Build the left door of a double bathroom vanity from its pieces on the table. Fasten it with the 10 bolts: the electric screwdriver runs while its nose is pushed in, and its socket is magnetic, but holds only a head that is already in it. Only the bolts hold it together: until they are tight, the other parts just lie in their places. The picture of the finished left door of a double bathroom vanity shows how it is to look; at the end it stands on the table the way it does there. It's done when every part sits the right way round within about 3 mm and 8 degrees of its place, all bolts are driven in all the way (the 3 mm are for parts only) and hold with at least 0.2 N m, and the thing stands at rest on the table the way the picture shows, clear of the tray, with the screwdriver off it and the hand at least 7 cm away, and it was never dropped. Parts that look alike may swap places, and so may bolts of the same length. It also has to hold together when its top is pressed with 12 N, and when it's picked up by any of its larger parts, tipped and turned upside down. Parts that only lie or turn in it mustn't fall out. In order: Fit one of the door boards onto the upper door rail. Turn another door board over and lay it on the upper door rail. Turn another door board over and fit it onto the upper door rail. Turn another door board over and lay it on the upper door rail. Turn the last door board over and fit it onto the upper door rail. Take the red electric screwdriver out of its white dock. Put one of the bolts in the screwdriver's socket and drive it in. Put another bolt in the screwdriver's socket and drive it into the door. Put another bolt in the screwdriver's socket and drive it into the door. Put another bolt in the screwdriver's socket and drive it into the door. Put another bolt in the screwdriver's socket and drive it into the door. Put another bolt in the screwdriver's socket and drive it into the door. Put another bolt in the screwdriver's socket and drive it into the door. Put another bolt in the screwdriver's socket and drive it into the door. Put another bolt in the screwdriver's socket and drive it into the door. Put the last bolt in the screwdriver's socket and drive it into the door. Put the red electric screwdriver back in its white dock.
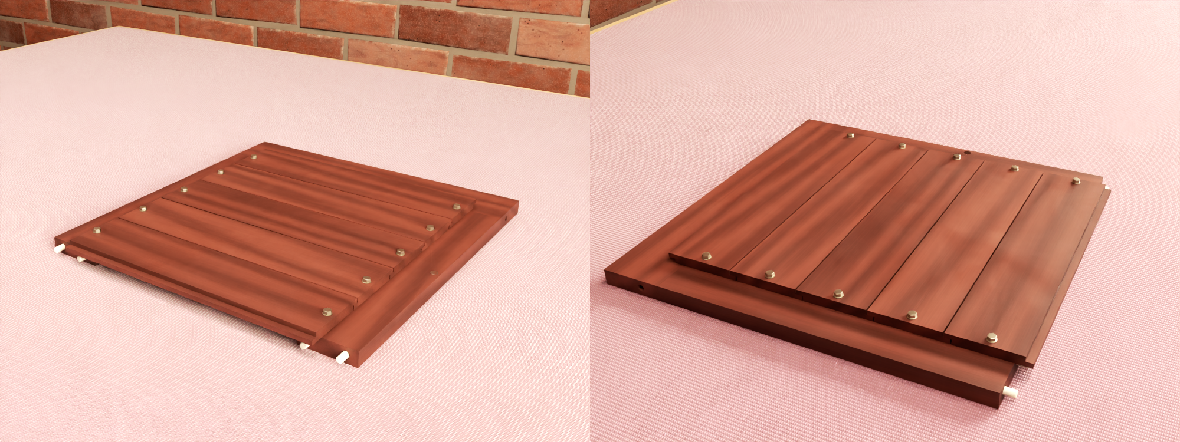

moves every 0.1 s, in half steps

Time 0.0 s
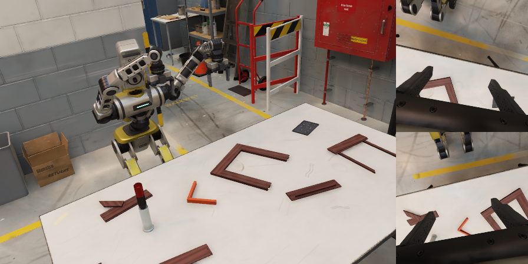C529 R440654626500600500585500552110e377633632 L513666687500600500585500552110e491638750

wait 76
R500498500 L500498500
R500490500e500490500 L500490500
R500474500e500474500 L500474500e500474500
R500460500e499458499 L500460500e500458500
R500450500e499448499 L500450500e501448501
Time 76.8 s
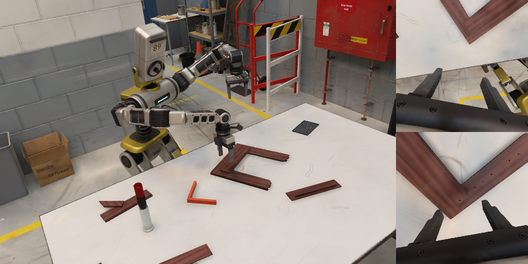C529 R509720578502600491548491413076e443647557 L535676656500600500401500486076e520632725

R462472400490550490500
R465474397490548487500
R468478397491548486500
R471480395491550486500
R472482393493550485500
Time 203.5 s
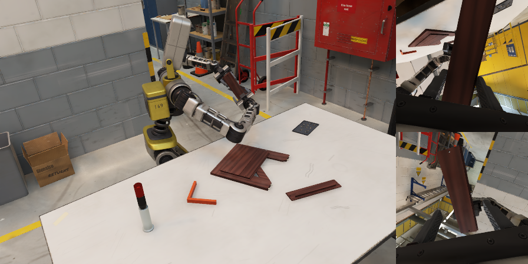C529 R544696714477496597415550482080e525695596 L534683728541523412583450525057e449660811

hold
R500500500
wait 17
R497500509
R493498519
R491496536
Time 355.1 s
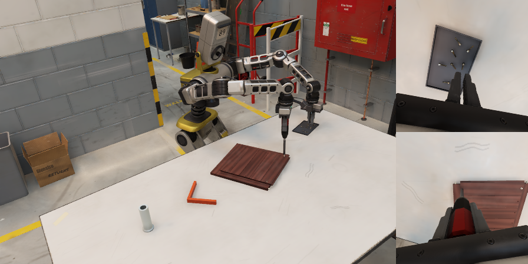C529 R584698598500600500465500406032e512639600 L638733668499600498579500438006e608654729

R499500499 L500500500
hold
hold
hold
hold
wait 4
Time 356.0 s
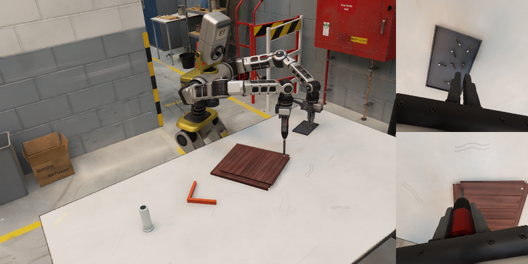C529 R584699598500600500465500406032e512639600 L638733668499600498578500438006e608654729

hold
hold
hold
hold
hold
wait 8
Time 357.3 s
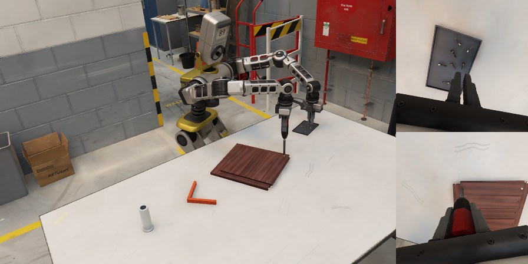C529 R584699598500600500465500406032e512639600 L638733668499600498578500438006e608654729

hold
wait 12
R499500501 L500508500
R499502501 L500518500
R500502500 L499528501500498500500
R499500499 L499532501
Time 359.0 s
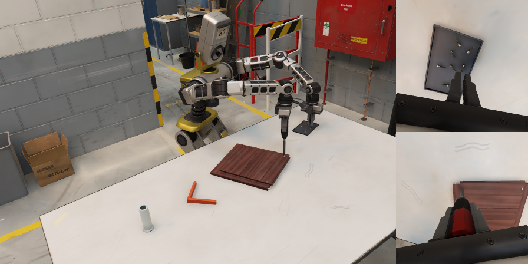C529 R584699598500600500465500406032e512639600 L638737668498600498579500438006e608656729

L500528500
R497498503 L500518500
R499498504499500501500 L500512500
R500498503 L500510500
R503500500 L500508500
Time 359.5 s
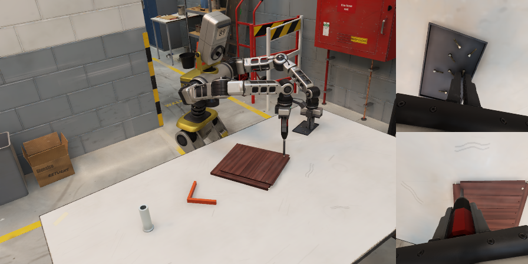C529 R584699599500600500465500406032e512639600 L638742668499600498579500439006e608659728

R503500497 L500506500
R500498497
R497498497 L500500500500500500493
R496498499
R496498502
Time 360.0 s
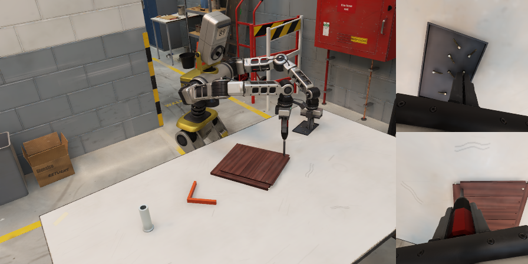C529 R584700598500600500465501406032e512640600 L638742668499600498579500439001e608659728

R499498504
R502498504
R503498503
R503500500501500501500
R500498497
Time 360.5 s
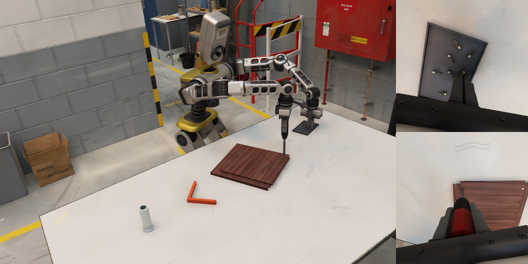C529 R584700599499600500465500406032e513640600 L638742668499600498579500439001e608659728

R497498497
hold
R499500501
hold
hold
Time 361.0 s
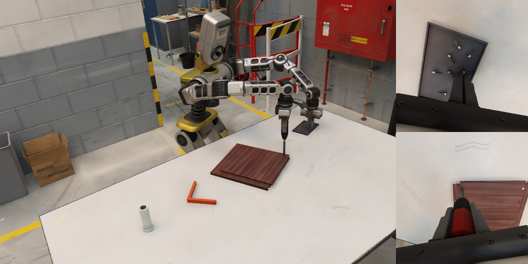C529 R584700599500600500465500406032e512640600 L638742668499600498579500439001e608659728

hold
hold
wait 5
R500504500 L500498500
R499506501 L500492500
R499510501 L499484499499502501500
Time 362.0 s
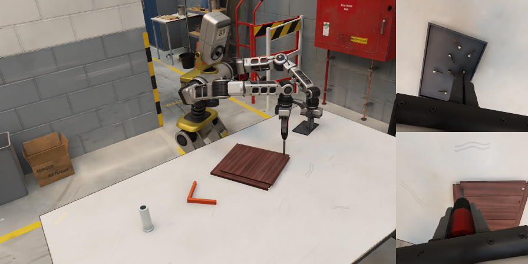C529 R584700599500600500465500406032e512640600 L638741668498600498579500439001e608659728

R500512500 L496476496496508502500
L491470492490518502500
L486466486483530500500
L477470481477542500500
L471474475475552501500
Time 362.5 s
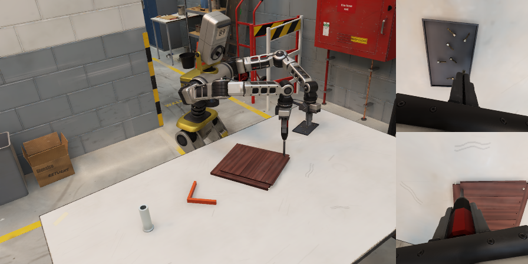C529 R584701599500600500465500406032e512640600 L634733664495599484559490420001e609656734

R500508500 L470476474470556499500
R500510500 L470476474469556498500
L468476475467556494500
R499510499 L467478474467554491500
L465480472464552488500
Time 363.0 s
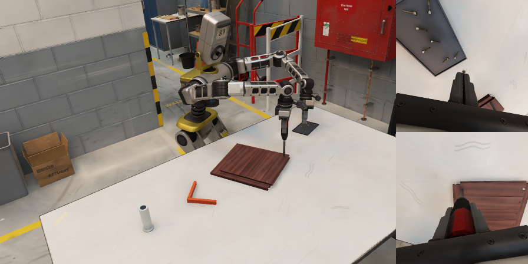C529 R584701599500600500465500406032e512640600 L625727657486591461511462408001e611659744

L465480472463552487500
R500504500 L467482474463552484500
R503498500 L468482475463550481500
R503498500 L467484477461546477500
R500500500 L467482477460544475500
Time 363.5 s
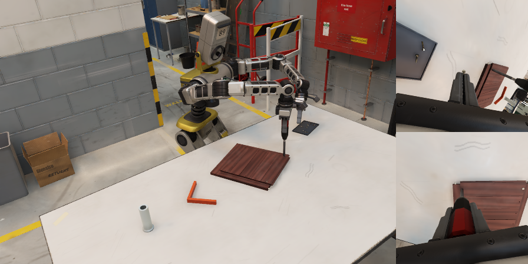C529 R584700599499600500465500406032e513640600 L615722650477576439462435434001e611666752

L467482477460542473500
L467484474458542471500
L468486475458538468500
L470488477457534467500
L467488477455534466500
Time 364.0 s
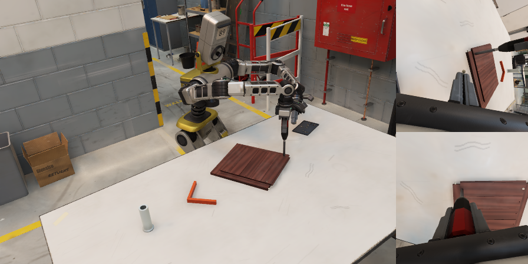C529 R584700599500600500465500406032e512640600 L606718644471556422426435481001e609676756

L467488477455532463500
L467488477454528461500
L466490478455524460500
L467492480454520459500
L470492479452518457500
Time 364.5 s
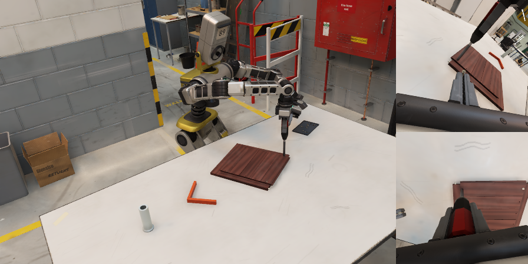C529 R584700599499600500465500406032e512640600 L597715638467531411408468523001e605691758

L473492479457516461500
L476494482464514465500
L481496488473510474500
L487498493483506483500
L493498496491502492500
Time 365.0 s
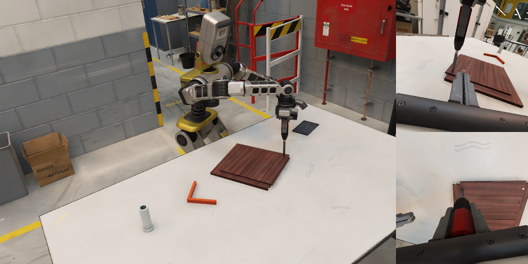C529 R584700599499600500465500406032e512640600 L592713634463515408407499537001e599705756

hold
hold
hold
hold
hold
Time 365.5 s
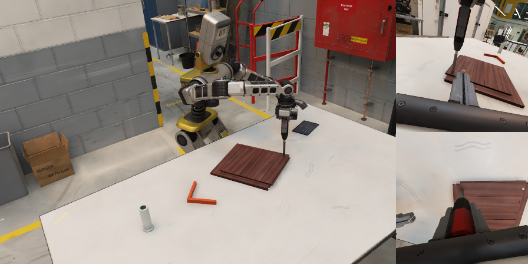C529 R584700599499600500465500406032e512640600 L592713634464514408407500537001e598706755

hold
R500506500
R500512500
R500514500
R500512500 L500502500
